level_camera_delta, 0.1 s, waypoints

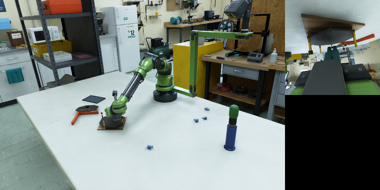R -205 531 1016, -33 59 74, -91 -1 -41, 6. Camera 590, -2 38 92, 100 6 0

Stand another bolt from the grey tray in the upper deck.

R501502497541499518497
